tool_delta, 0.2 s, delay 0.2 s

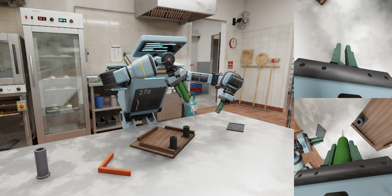R 198 165 989, 46 88 13, -83 48 -27, 34. L 437 300 1112, -45 89 1, 7 2 100, 13. Base. Camera 421, 0 19 98, 100 1 0

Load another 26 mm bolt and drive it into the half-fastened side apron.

R571557468477502509490 L432502499489466533496 B500500500
